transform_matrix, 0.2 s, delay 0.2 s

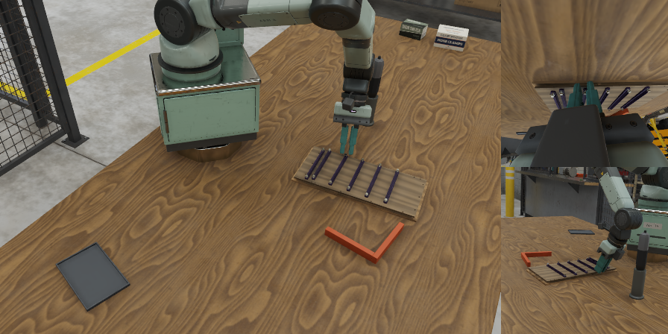R 164 357 31, 38 -18 -91, 44 90 1, 12. Camera 1068 -147 809, -74 19 -65, 24 97 1
matrix: -0.813 0.436 0.385 0.164 0.398 0.900 -0.178 0.357 -0.424 0.008 -0.906 0.031; gripper: 0.012

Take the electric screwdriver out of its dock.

matrix: -0.814 0.439 0.381 0.164 0.400 0.898 -0.181 0.357 -0.422 0.005 -0.907 0.034
